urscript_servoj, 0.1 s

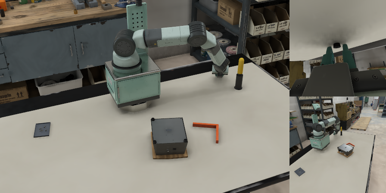R joints -64 78 29 79 45 23 57, -62 589 22, -61 36 -70, -50 -86 0, 25. Camera 1723 -533 1198, -79 28 -54, 35 94 -3
servoj([-1.1187, 1.3601, 0.5067, 1.3772, 0.7903, 0.4065, 0.9952])
rq_move(187)

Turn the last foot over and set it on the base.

servoj([-1.1198, 1.3603, 0.5058, 1.3753, 0.7905, 0.4078, 0.9969])
rq_move(198)
